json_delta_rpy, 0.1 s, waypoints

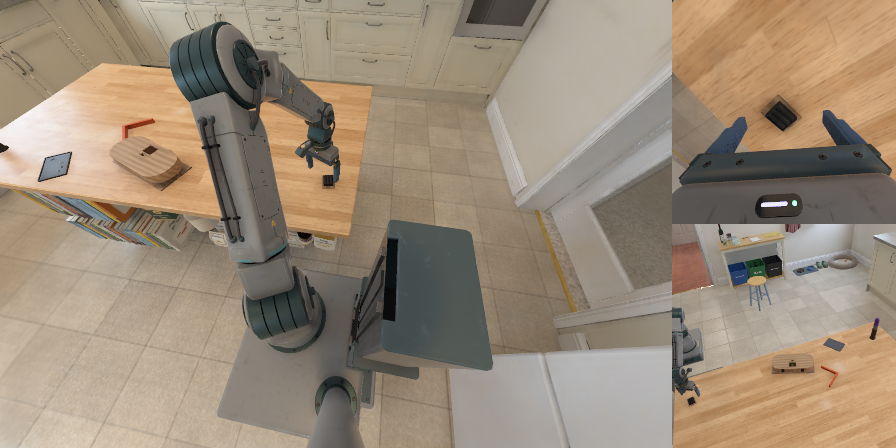R 86 -501 67, -1 0 -100, 89 -45 0, 110. Base. Head -80 58. Camera -65 82 667, 9 -52 -85, -99 -17 0

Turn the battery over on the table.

{"arm": {"position": {"x": -0.6, "y": -0.8, "z": -0.6}, "rotation": {"roll": 0.6, "pitch": -0.6, "yaw": -2.0}, "grip": 0.73}, "base": {"forward": -0.2, "left": 0.0, "turn_left": -0.1}, "head": {"pan": 0.1, "tilt": 0.0}}
